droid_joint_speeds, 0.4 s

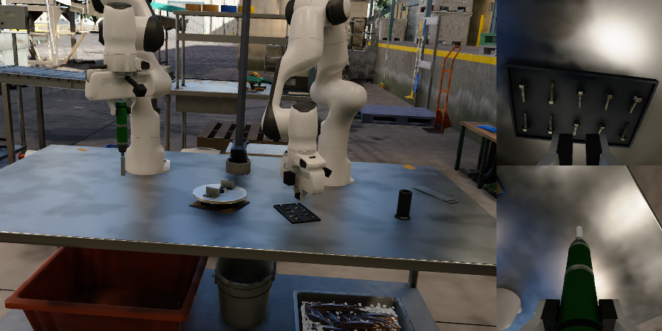R joints 65 -16 -54 131 -15 60 -30, 542 -292 1078, -1 -1 -100, 76 -65 0, 30. L joints 57 15 -32 153 25 17 -58, 434 230 820, -3 3 -100, 86 51 -1, 10. Camera 1883 149 1309, -96 -6 -27, -7 100 4

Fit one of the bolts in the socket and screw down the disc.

[0.00, 0.00, 0.00, 0.00, 0.00, 0.00, 0.00, 1.00, -0.11, 0.10, 0.15, -0.02, 0.12, -0.08, -0.15, 0.87]
